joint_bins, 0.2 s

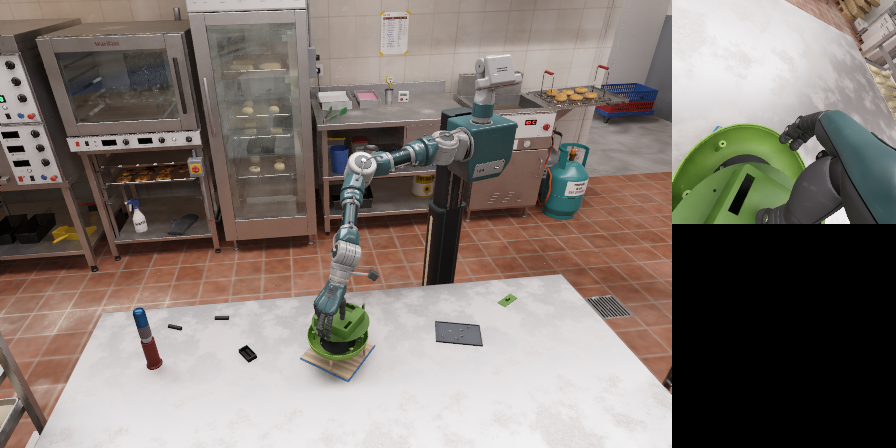R joints 70 88 -101 63 77 -33 45, 397 -731 129, -3 3 -100, 58 -81 -4, 76, tips 15 1 124, 24 92 126, 6 92 125, -10 40 66, -21 40 59. Torso joints 751. Base. Camera 1355 -1088 1069, -81 31 -50, 37 93 -2

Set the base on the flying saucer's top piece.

131 131 131 132 126 123 127 190 128 127 128 128 130 128 128 130 128 128 128 128 128 128 128 128 128 128 128
